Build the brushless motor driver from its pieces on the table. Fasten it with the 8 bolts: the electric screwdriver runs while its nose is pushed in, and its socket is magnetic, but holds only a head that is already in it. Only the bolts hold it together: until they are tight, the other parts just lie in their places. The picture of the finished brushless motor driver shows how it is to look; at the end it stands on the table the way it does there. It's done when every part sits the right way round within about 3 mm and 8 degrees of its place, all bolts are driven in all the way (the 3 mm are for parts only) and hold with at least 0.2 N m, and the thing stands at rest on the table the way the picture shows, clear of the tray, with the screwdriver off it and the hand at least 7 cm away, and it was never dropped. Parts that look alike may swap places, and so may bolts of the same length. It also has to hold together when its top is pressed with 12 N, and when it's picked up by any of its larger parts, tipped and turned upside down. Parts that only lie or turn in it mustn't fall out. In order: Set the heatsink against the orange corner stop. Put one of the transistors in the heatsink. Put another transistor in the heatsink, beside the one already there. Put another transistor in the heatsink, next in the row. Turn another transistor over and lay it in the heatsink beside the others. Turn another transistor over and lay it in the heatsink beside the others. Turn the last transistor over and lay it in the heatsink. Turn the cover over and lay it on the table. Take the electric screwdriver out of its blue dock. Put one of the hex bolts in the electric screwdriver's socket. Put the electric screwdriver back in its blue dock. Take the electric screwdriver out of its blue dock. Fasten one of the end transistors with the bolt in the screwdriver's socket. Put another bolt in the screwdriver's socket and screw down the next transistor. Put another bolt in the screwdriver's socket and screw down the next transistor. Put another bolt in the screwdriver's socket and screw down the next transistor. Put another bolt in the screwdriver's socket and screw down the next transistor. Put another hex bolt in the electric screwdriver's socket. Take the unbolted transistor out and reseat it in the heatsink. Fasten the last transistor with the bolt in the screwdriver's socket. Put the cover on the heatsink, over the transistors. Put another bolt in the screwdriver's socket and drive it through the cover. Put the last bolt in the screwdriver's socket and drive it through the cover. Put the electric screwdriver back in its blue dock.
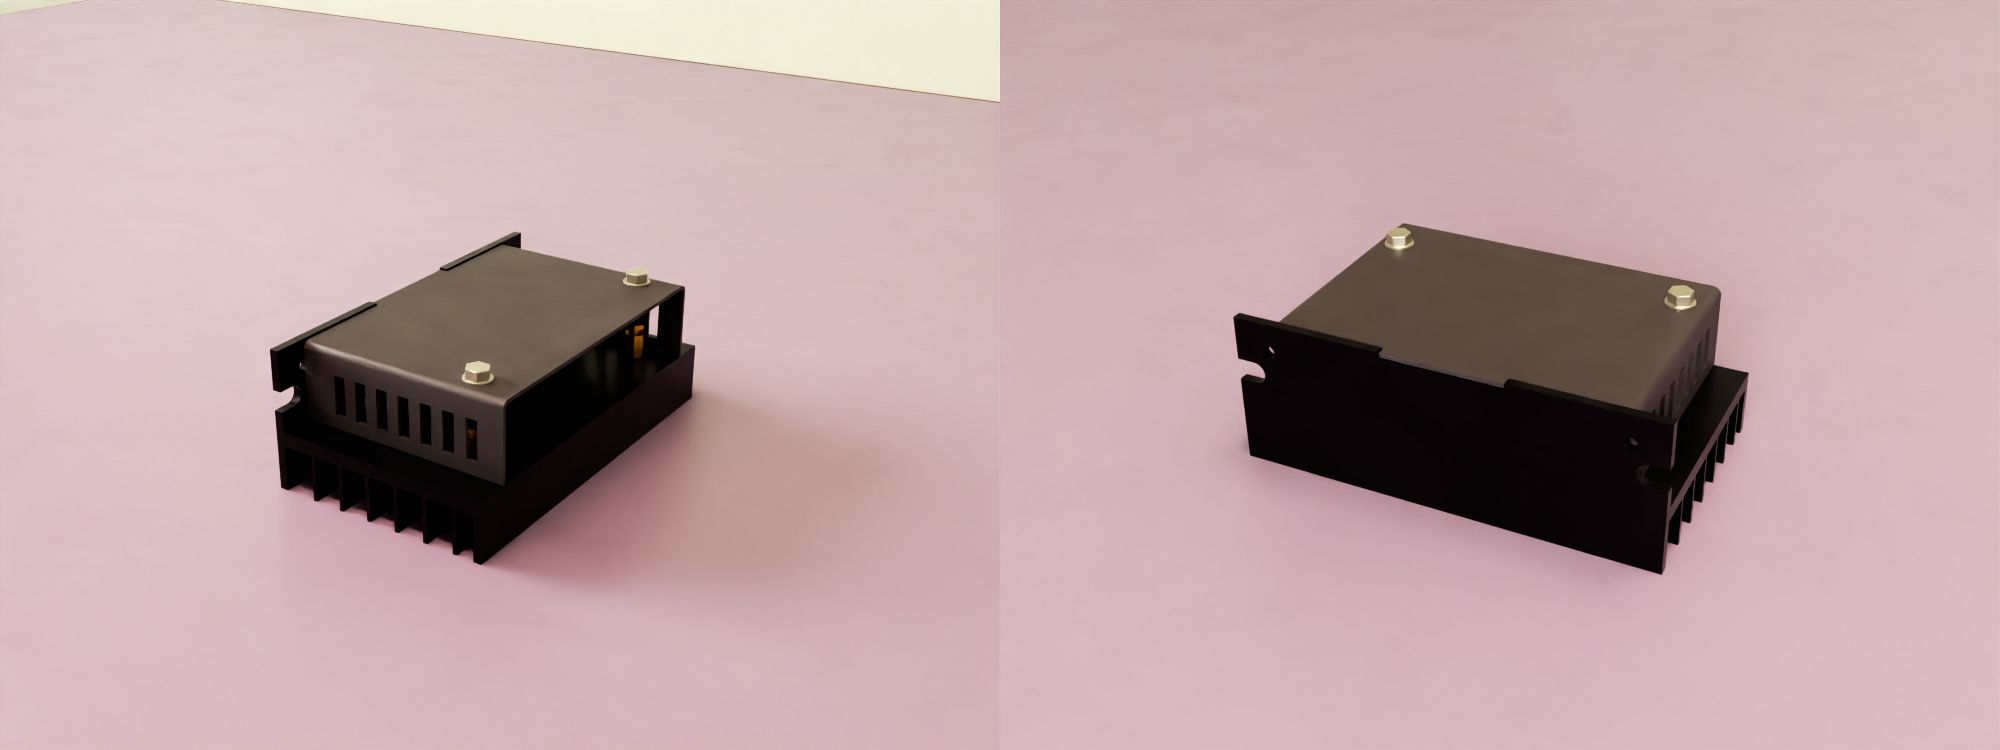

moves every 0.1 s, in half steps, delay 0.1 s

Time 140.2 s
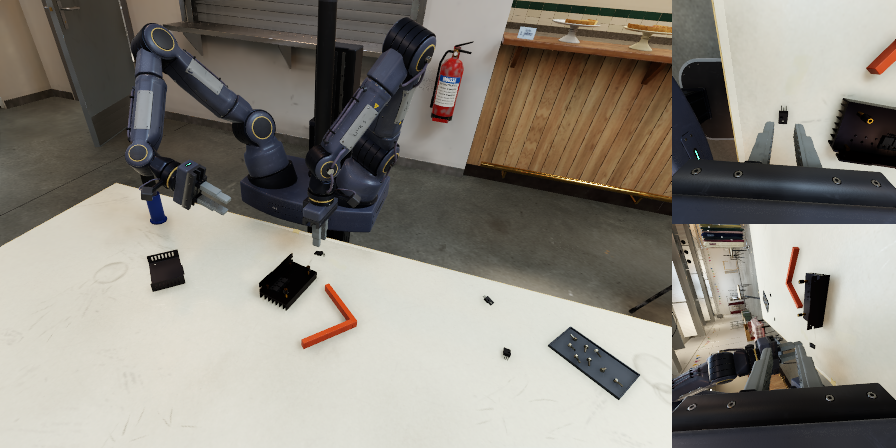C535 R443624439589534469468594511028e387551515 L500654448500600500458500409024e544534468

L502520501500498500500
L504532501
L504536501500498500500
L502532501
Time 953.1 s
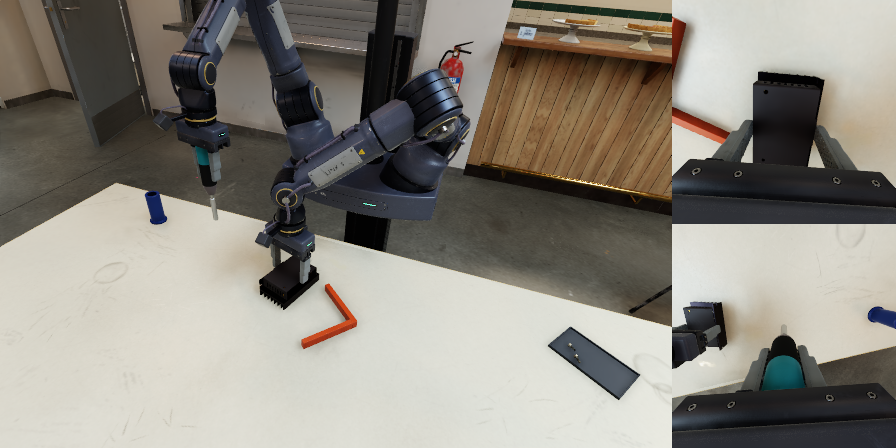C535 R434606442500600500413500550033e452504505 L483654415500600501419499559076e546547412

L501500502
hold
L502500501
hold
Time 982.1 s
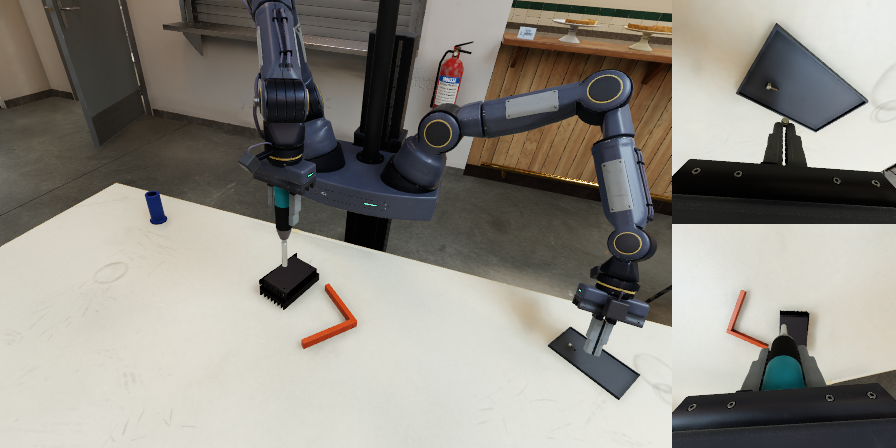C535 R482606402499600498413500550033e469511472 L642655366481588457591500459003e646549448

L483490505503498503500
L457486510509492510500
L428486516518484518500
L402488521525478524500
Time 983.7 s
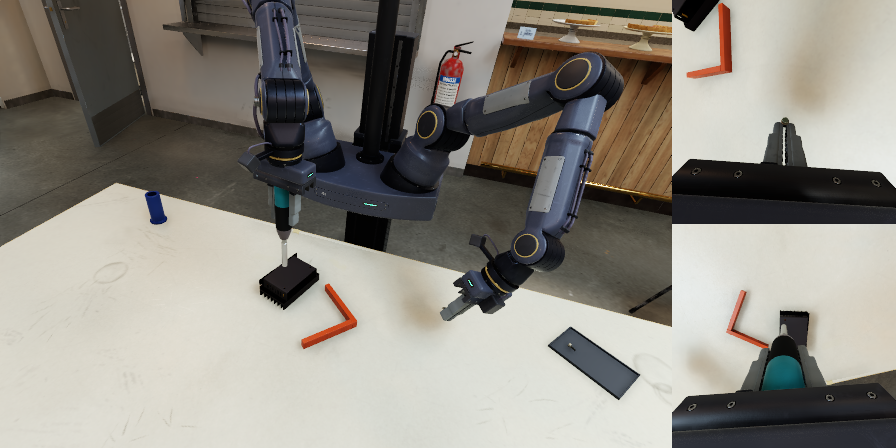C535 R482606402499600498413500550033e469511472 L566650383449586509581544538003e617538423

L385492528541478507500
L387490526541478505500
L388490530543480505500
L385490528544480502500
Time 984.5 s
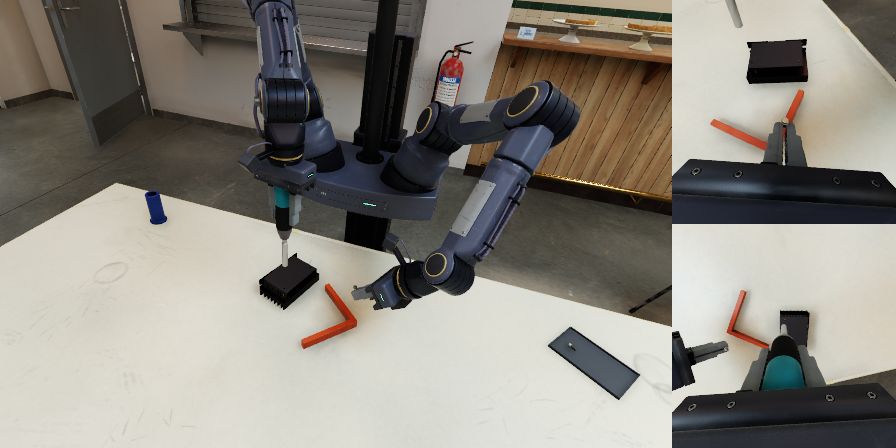C535 R483606402499600498414500552033e469511472 L518647394438567542562509578003e593548407

R550496500500532500500 L420496539515494500500e459516489
R563496501498540501500 L441498535
R566496504498542499500 L462498527
R555498503499534498500 L479498514
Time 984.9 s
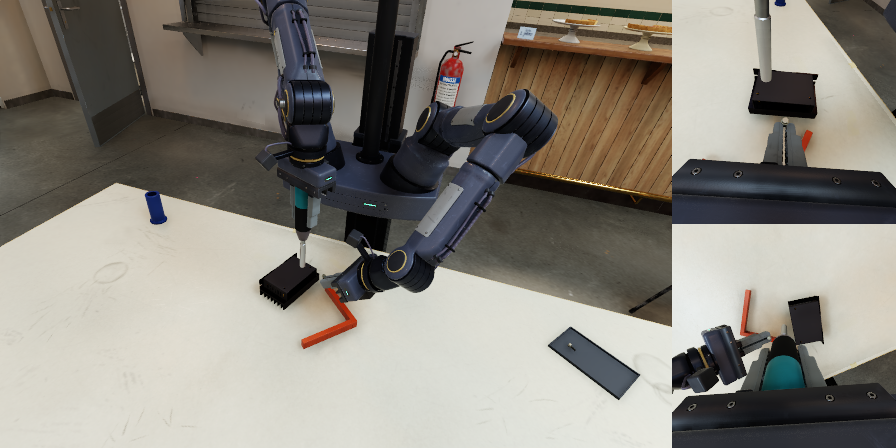C535 R494606402498600498429500570033e476511471 L503646401437562546559500581003e584551404

R540496503499524498500 L491498507
R521496502500514500500
hold
hold
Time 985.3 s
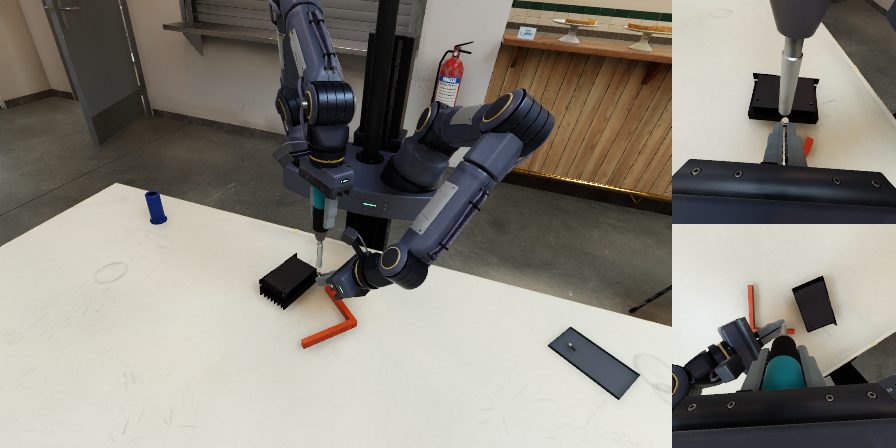C535 R501606402498600499441500581033e482511470 L501646402437562546559500581003e582551404

hold
hold
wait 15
R501500502
R501506504500502500500
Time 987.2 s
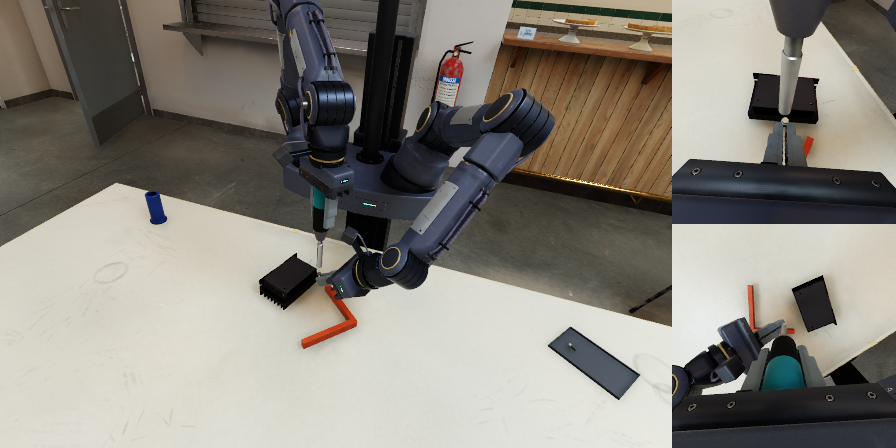C535 R501606402498600499441500581033e482511470 L502646402437562546559500581003e582551404

R501512504500504500500
R499516504
R499516504500502500500
R499512504
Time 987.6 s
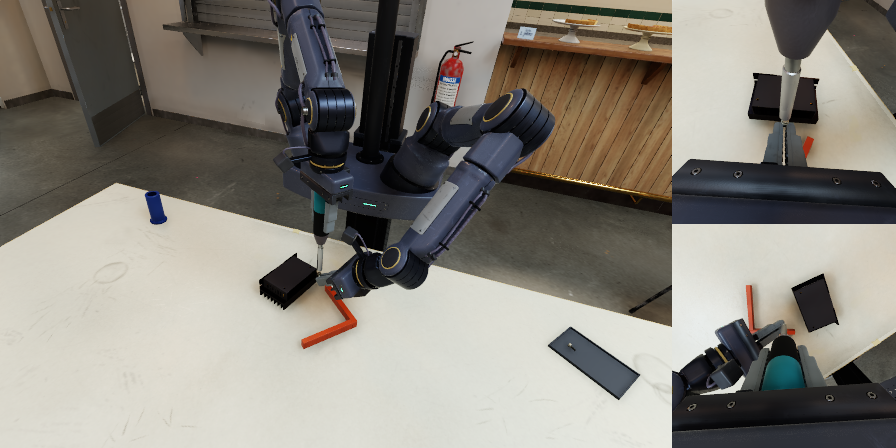C535 R501609403498600499442500582033e482512469 L502646402437562546559500581003e582551404

R499506504 L501496502
hold
R499498502
hold
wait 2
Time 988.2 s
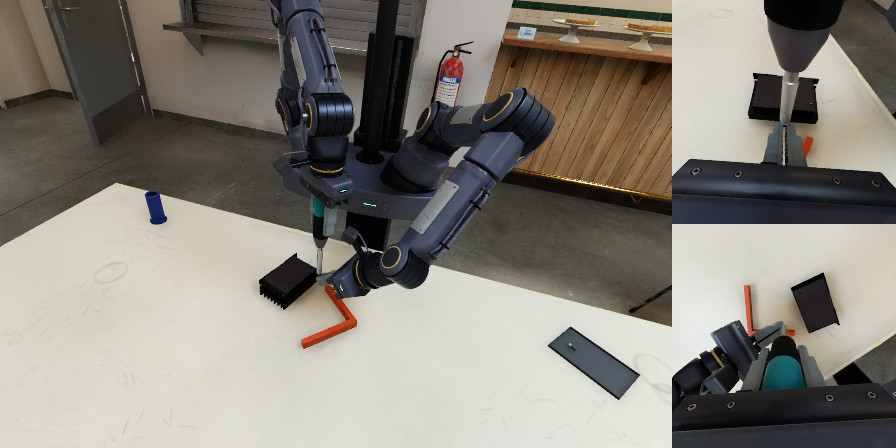C535 R501611403498600499443500582033e483512468 L502646402437562546559500581003e582551404

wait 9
R501496502
R502496501
hold
R501498504
hold
hold
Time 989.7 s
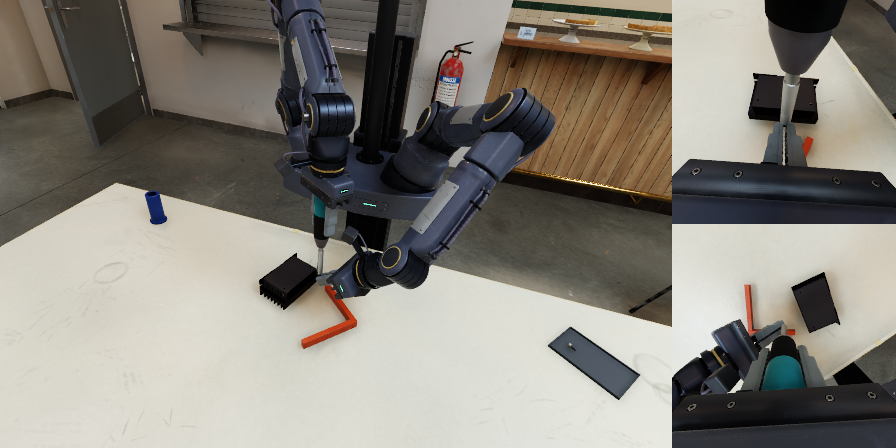C535 R502611403498600499443500582033e483512468 L502646402437562546559500581003e582551404

R501498502
hold
R501500502
L499498502
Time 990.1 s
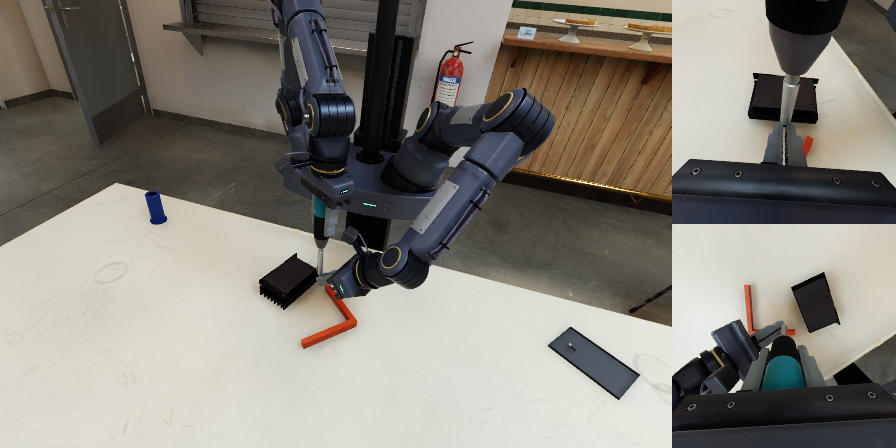C535 R502611403498600499443500582033e483512468 L502646402437562546559500581003e582551404

hold
hold
hold
hold
hold
hold
hold
hold
hold
hold
hold
L499500502
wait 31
L499500502499500498515
L499502502499500498508
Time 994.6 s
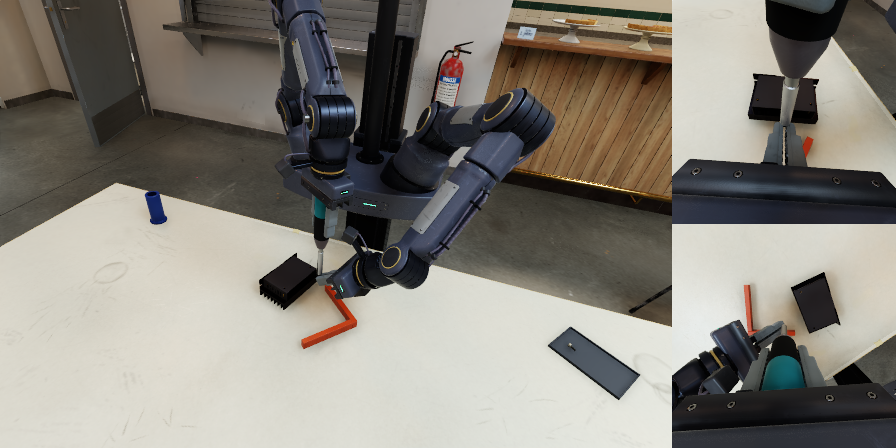C535 R502612403498600499443500582033e483513468 L502646402436562546559500581003e582551404

hold
hold
hold
hold
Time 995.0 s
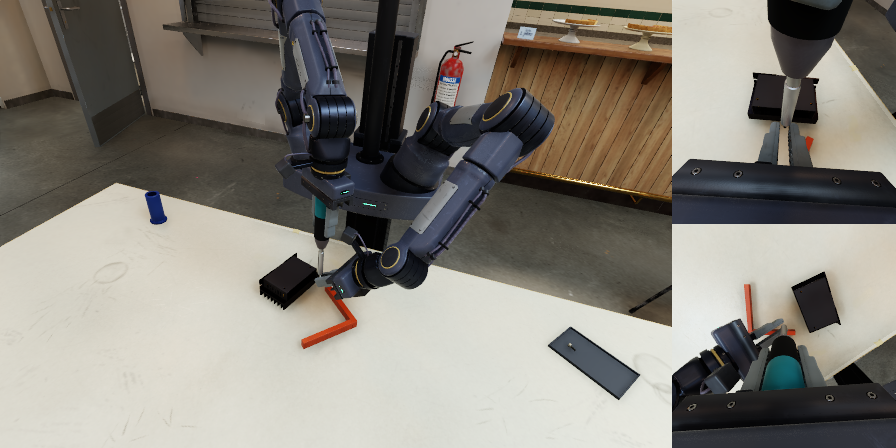C535 R502612403498600499443500582033e483512468 L502646402437562546559500581011e582551404

hold
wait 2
R497494503
R495488504
R480488504500490500500
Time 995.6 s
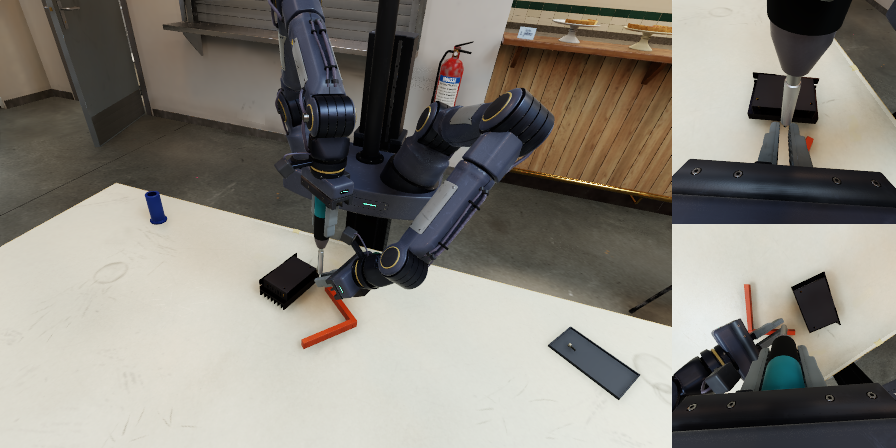C535 R502611403498600499443500582033e483512468 L502646402437563546559500581011e582551404

R460492505500474500500
R435502506500458500500 L494496508501500502500
R420516504500446500500 L488494518
R424528503500450500500 L477492536501500504500
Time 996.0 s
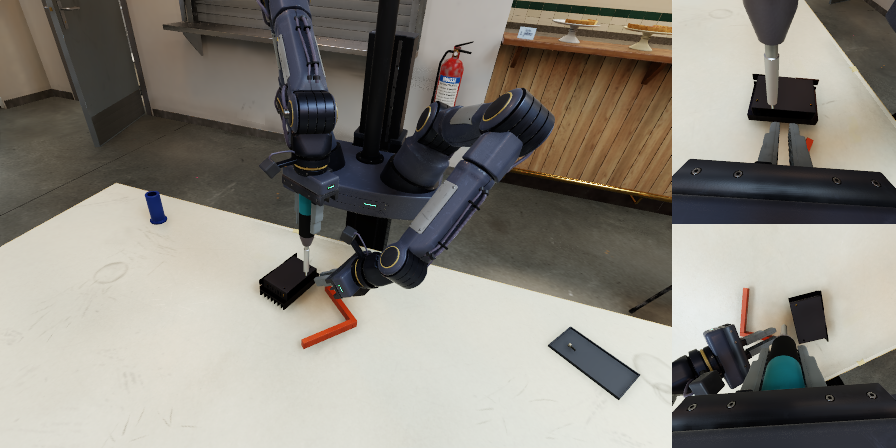C535 R492611403499600498426500568033e477512470 L501646403436562546559500581011e582551404

R442534502500466500500 L465492552504500505500
R469530502498484501500 L462500556504500505500
R488524503 L465514552504500505500
R499512502 L472524535
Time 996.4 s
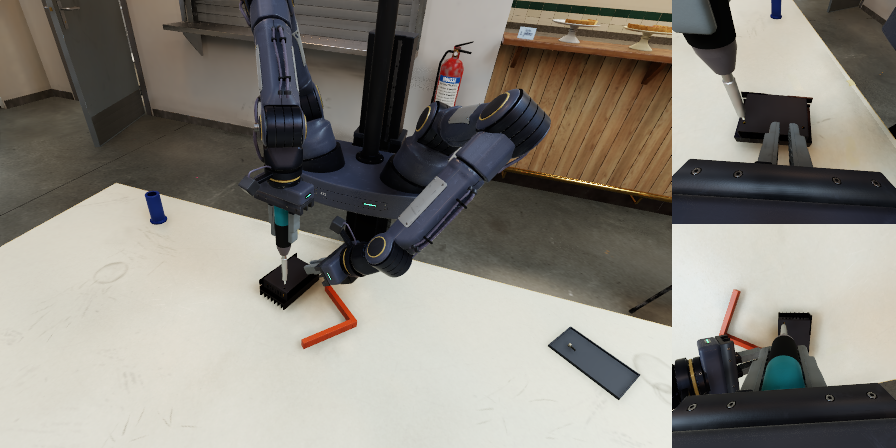C535 R482618403499600498414500550033e469514468 L495645411435559547559500581011e580551404

R501504502500500500500 L483526521
L492516508
L497506503
hold
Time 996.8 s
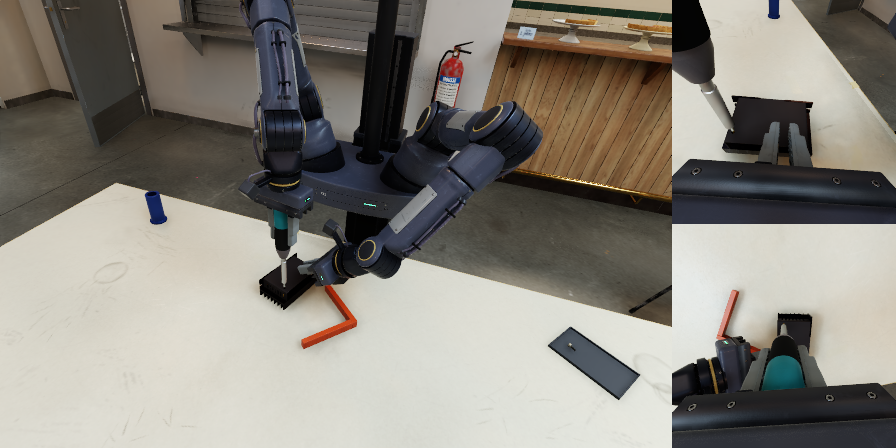C535 R481620403499600498413500550033e469514467 L491650416434558548559500581011e578556402

hold
hold
hold
hold
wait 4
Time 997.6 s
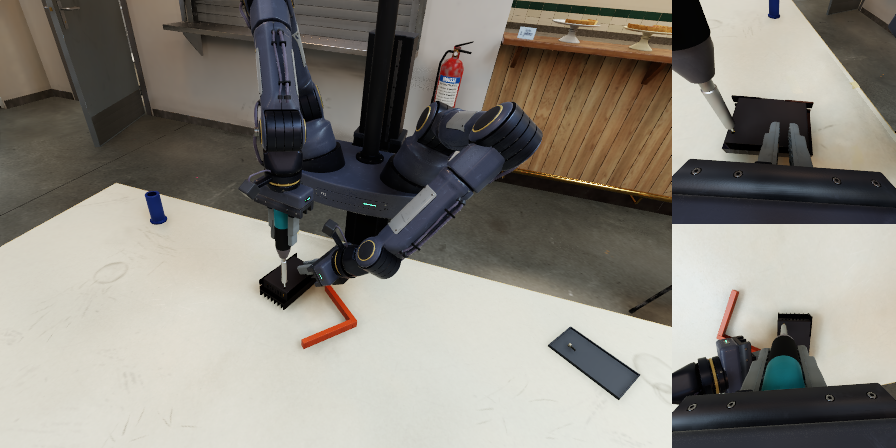C535 R482620403499600498414500550033e469514467 L491650416434558548559500581011e578556402

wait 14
R501498502
R501500502
R501502502
hold
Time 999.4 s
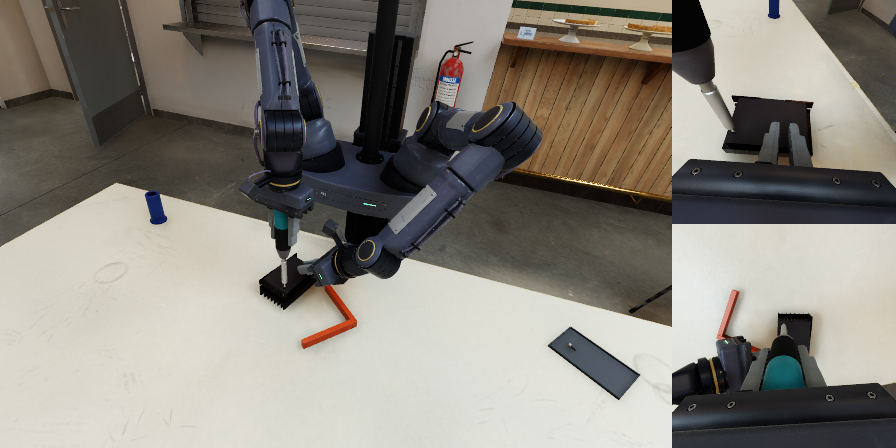C535 R482620403499600498413500550033e469515467 L491650416434558548559500581011e578556402

R500500500
hold
hold
R499498502
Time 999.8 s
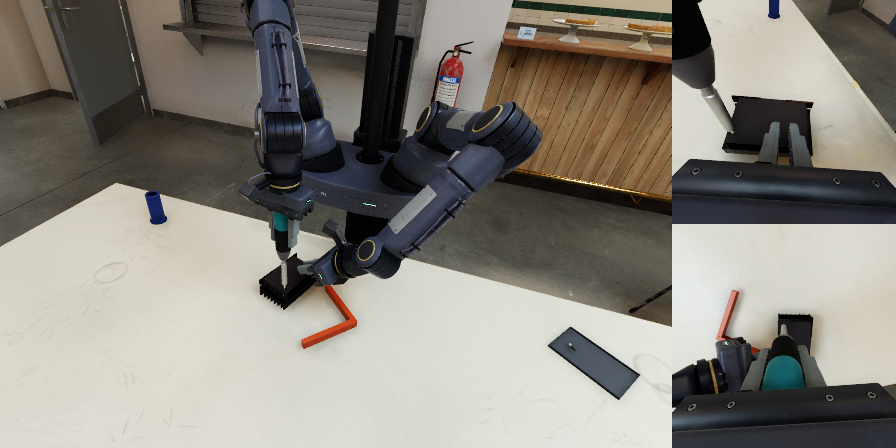C535 R482621403499600498414500550033e469515466 L491650416434558548559500581011e578556402

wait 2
R501498502
hold
R501500502
hold
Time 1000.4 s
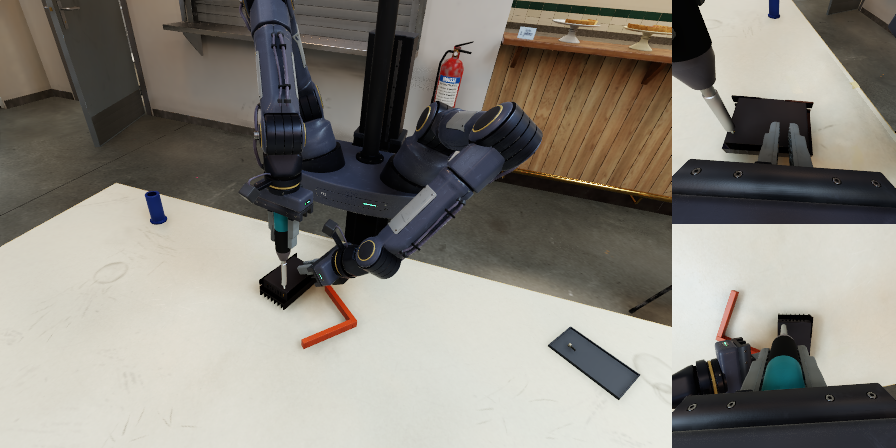C535 R481621403499600498414500550033e469515466 L491650416434558548559500581011e578556402

hold
R499498502
R501500502
R501500502
R501502502
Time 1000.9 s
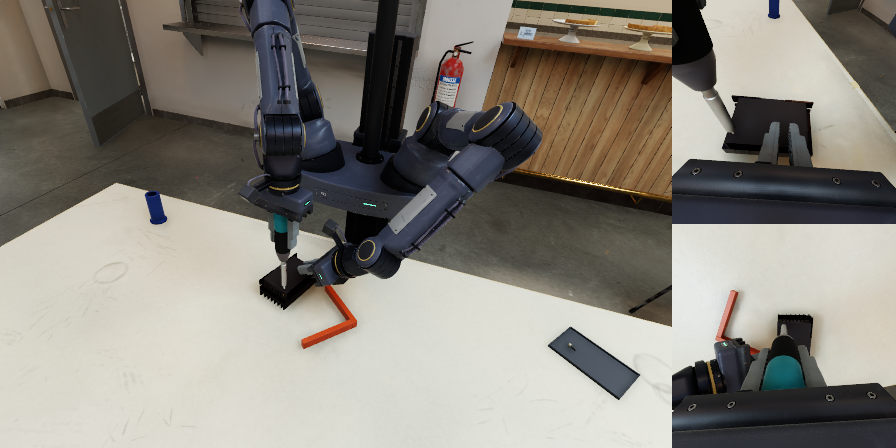C535 R481621403499600498414500550033e469515466 L491650416434558548559500581011e578556402

R501502504
R499502504
hold
hold
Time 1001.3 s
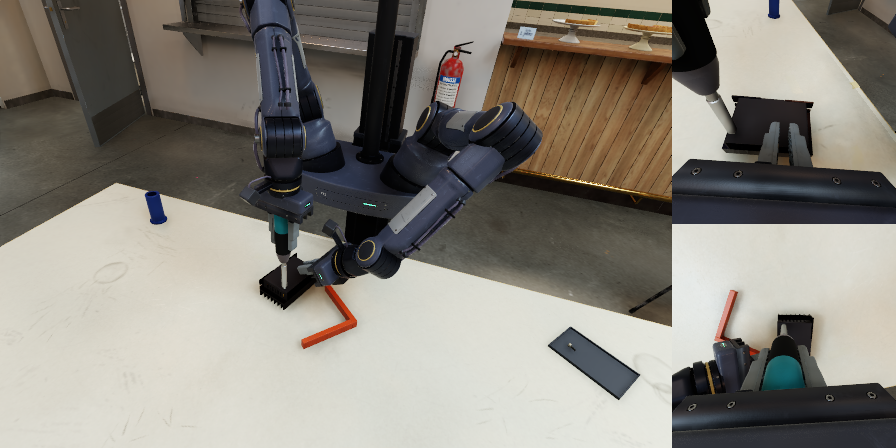C535 R481623403499600498414500550033e469516465 L491650416434558548559500581011e578556402

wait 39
R500498500
L501502502
L500504500
R501498502 L500506500
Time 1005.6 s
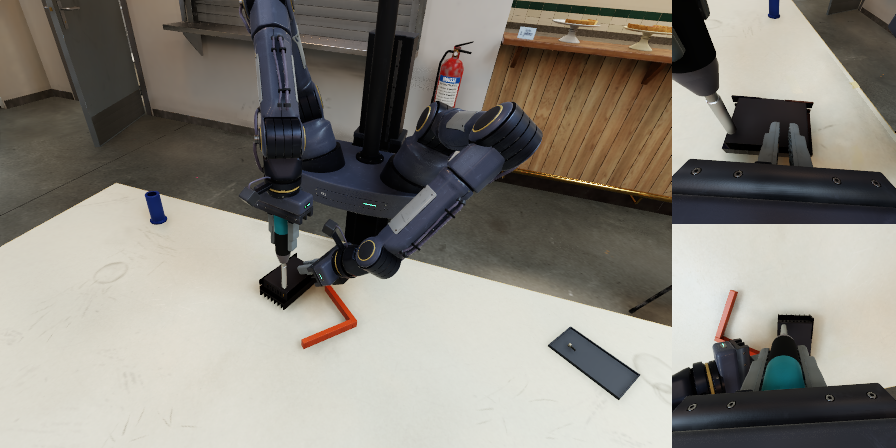C535 R481623403499600498413500550033e469516465 L491650416434558548559500581011e578556402

L501504502500502500500
L501506502
R501498502
L499504502
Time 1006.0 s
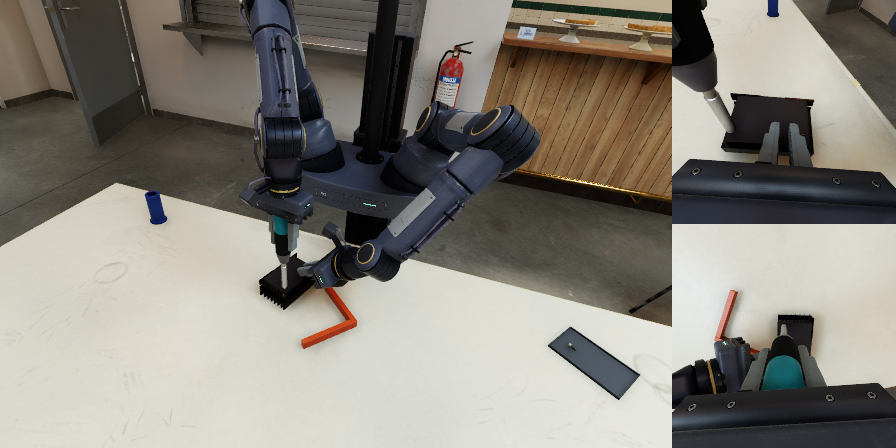C535 R482623403499600498414500550033e469516465 L491652416434558549560500580011e577557402

L501502502
hold
hold
L500502500
hold
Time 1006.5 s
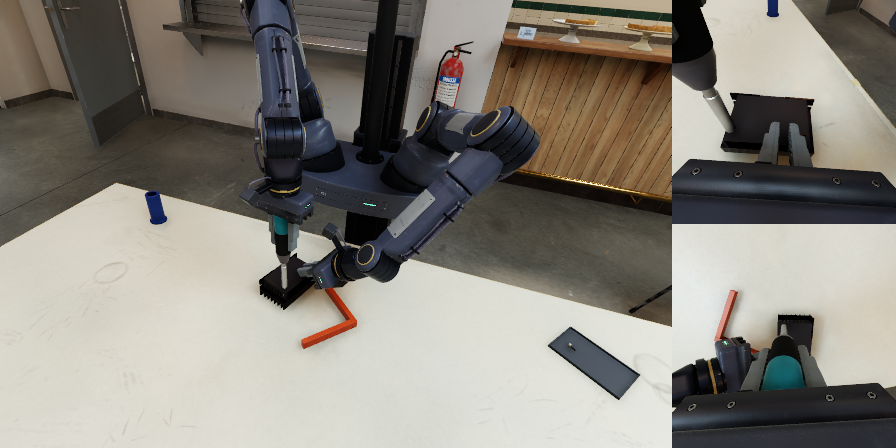C535 R482623403499600498414500550033e469516465 L491652416434558549560500580011e578558402

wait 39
L501504502
R501500502
L501506502
R501502502 L501508502
R501504502
R501508502
R501508502
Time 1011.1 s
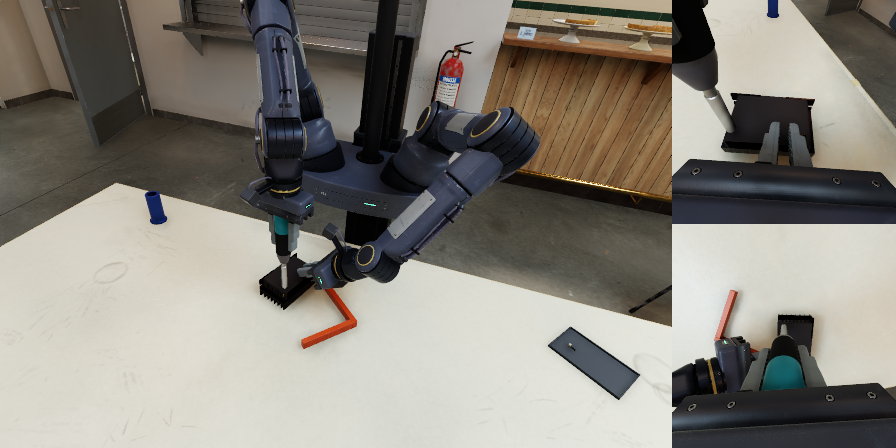C535 R482623403499600498414500550033e470516465 L491652416434557549560500580011e578558402

R499508502
R499508502
hold
hold
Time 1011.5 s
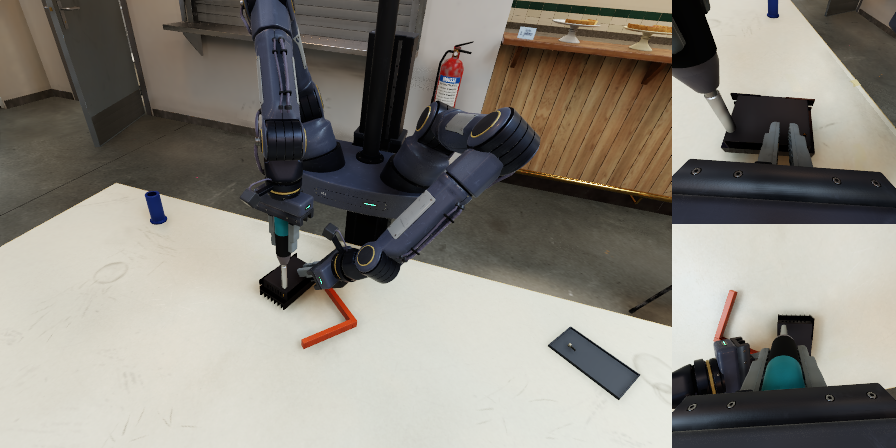C535 R482624403499600498413500550033e470516464 L491652416434557549560500580011e578558402

hold
hold
hold
hold
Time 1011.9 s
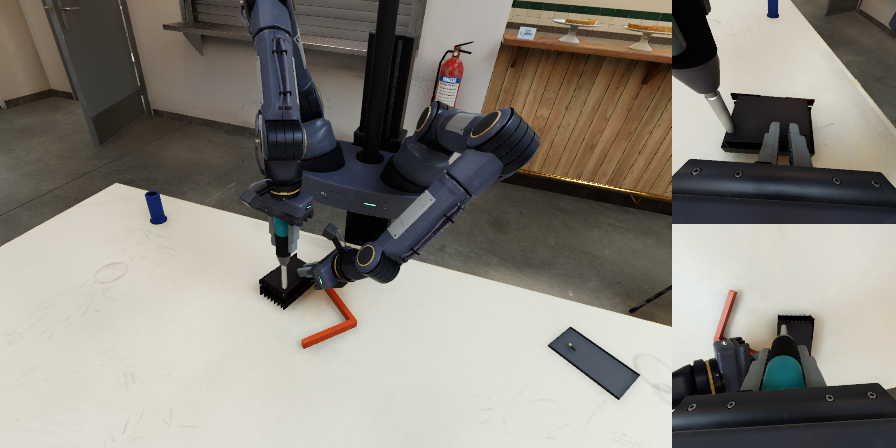C535 R482624403499600498413500550033e470516464 L491652416434557549560500580011e578558402

hold
hold
hold
hold
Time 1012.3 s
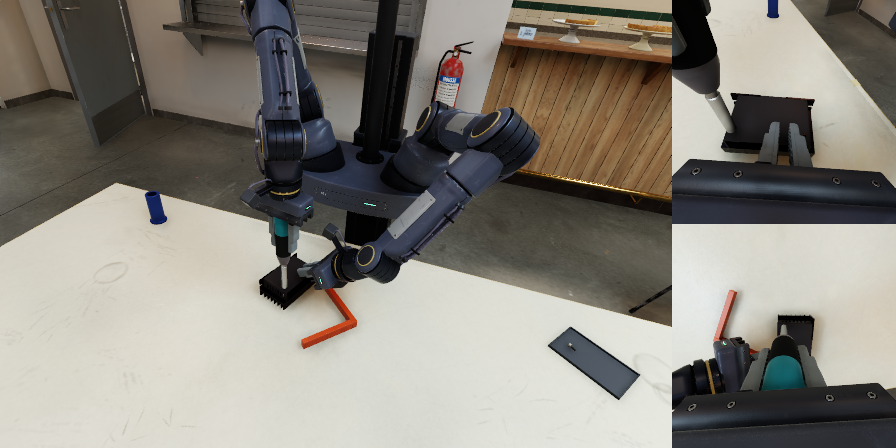C535 R482624403499600498413500550033e470516464 L491652416434557549560500580011e578558402

hold
hold
hold
R501506502
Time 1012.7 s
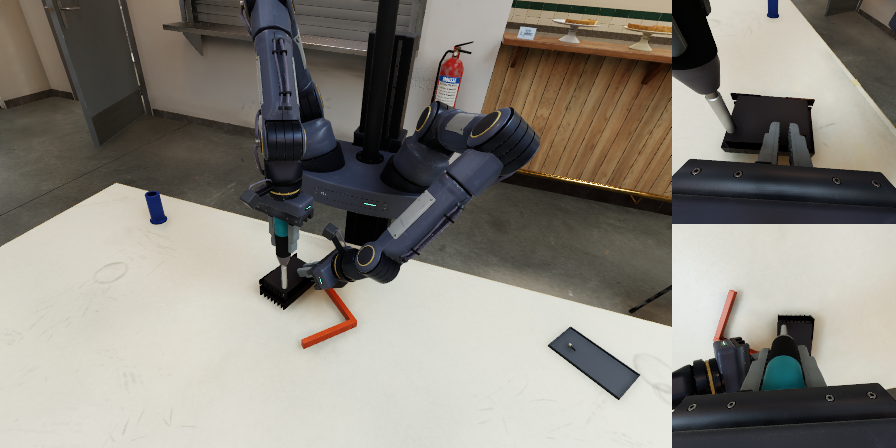C535 R482624403499600498413500550033e470516464 L491652416434557549560500580011e578558402

R501508502
hold
hold
hold
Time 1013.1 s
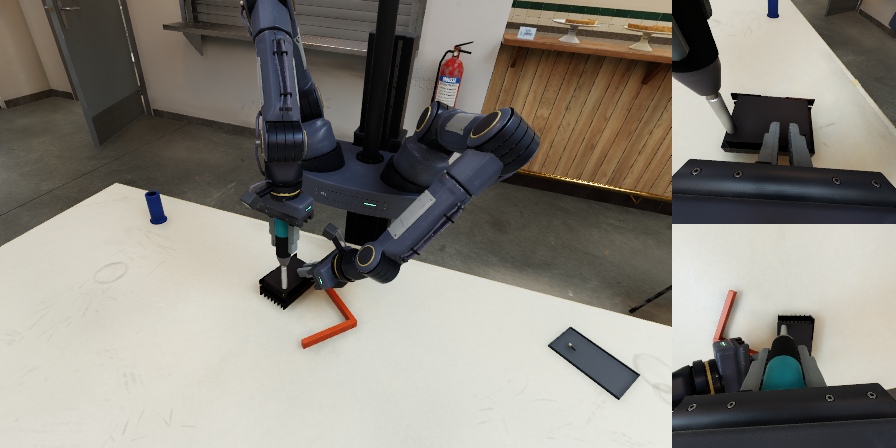C535 R482624403499600498414500550033e470516464 L491652416434557549560500580011e578558402

hold
hold
hold
hold
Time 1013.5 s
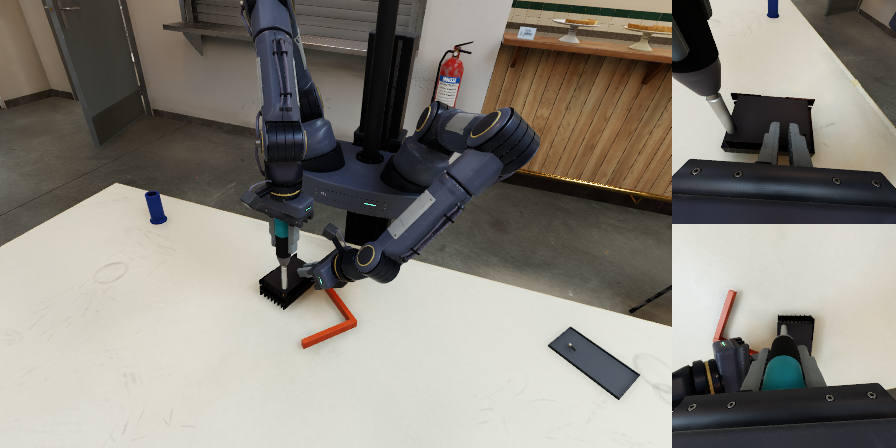C535 R482624403499600498414500550033e470517464 L491652416434557549560500580011e578558402

R499506502
hold
hold
hold
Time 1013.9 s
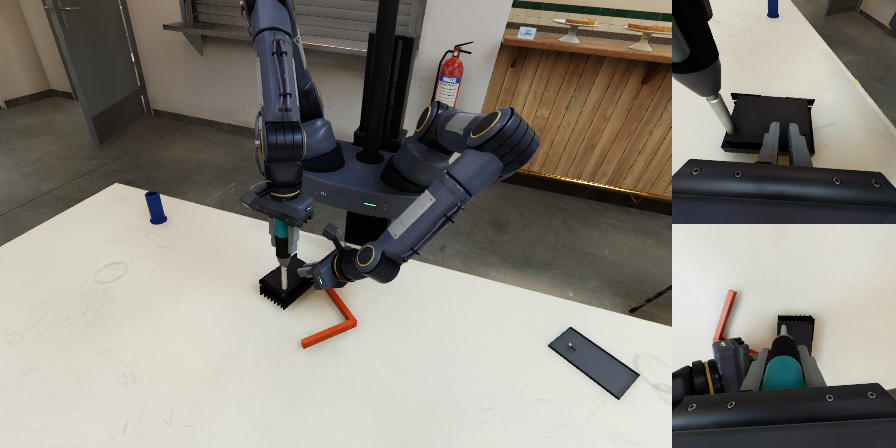C535 R482625403499600498413500550033e470517464 L491652416434557549560500580011e578558402

hold
R501506502
R501506502500500500500
hold
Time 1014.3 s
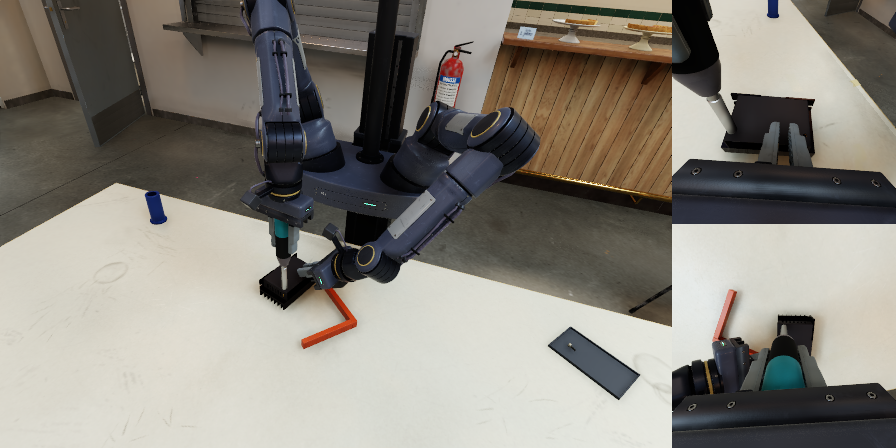C535 R482625403499600498413500549033e470517464 L491652416434557549560500580011e578558402

hold
hold
R499506502
hold
R499508502
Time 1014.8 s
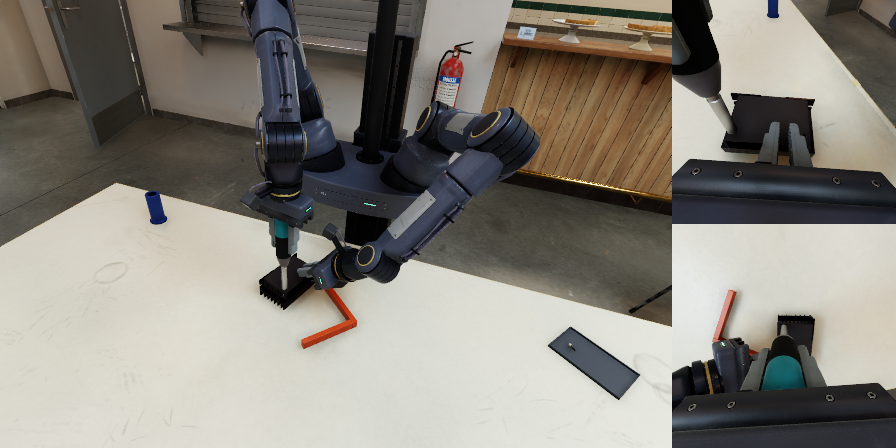C535 R482625403499600498413500550033e470517464 L491652416434557549560500580011e578558402

hold
hold
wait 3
R501504502
R501500502
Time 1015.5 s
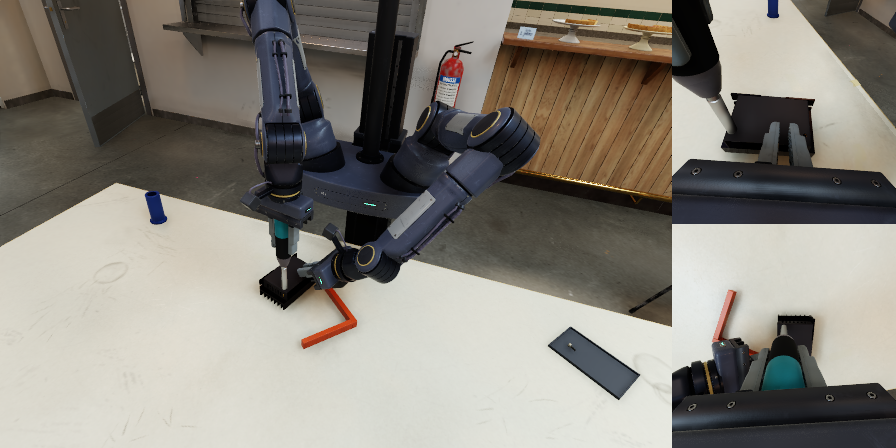C535 R482625403499600498413500550033e470517464 L491652416434557549560500580011e578558402

R499496502
R499496502
hold
L501508502
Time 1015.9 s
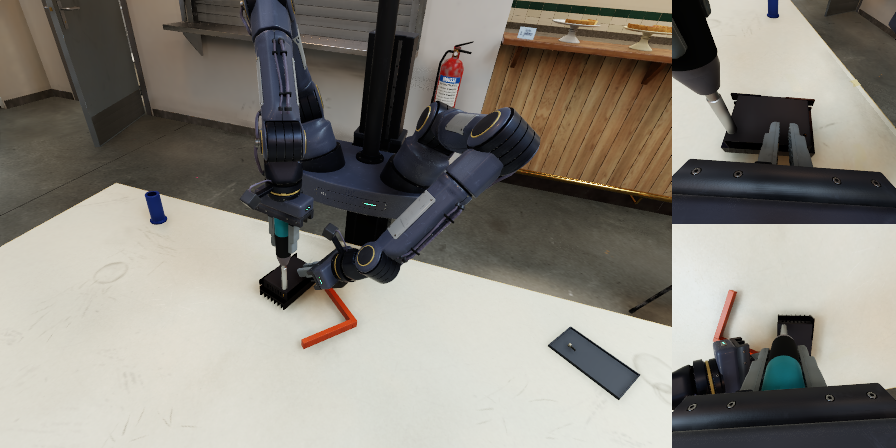C535 R482624403499600498413500550033e470516464 L491652416434557549560500580011e578558402

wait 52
R501498502
R501496502
R500488500
R498478501
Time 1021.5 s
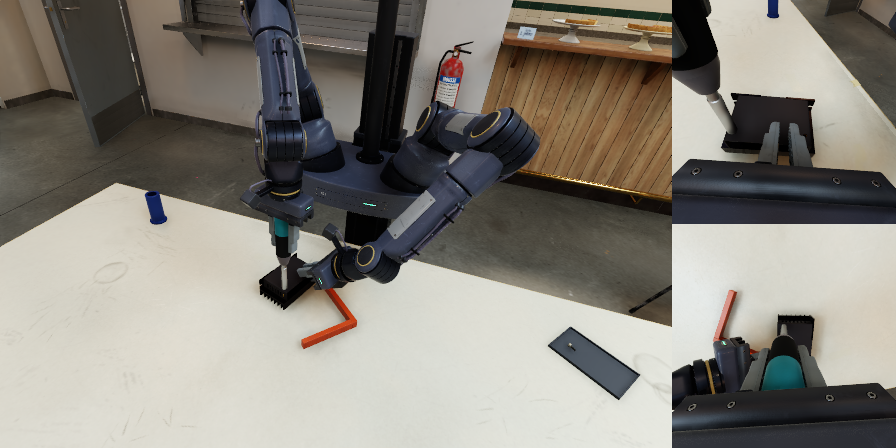C535 R482624403499600498413500550033e470516464 L491652416434557549560500580011e578558402

R498464501
R501456502
R501444502 L502504501
R501434502 L506494498
